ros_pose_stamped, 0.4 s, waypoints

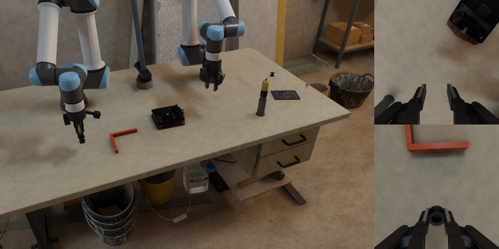R 471 -436 843, 0 -1 -100, 100 -7 0, 26. L 416 228 927, -1 -1 -100, -87 -49 1, 41. Camera 1672 -469 1715, -74 33 -59, 40 91 1
right_pose: {position: {x: 0.4715, y: -0.4358, z: 0.8430}, orientation: {x: 0.730, y: 0.683, z: -0.005, w: 0.003}}
right_gripper: {position: 0.0262}
left_pose: {position: {x: 0.4164, y: 0.2284, z: 0.9271}, orientation: {x: 0.863, y: -0.505, z: 0.000, w: 0.005}}
left_gripper: {position: 0.0409}

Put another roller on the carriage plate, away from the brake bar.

right_pose: {position: {x: 0.4400, y: -0.3472, z: 0.8490}, orientation: {x: 0.559, y: 0.829, z: -0.001, w: 0.000}}
right_gripper: {position: 0.0002}
left_pose: {position: {x: 0.4059, y: 0.3224, z: 0.9433}, orientation: {x: 0.854, y: -0.520, z: -0.004, w: 0.000}}
left_gripper: {position: 0.0452}
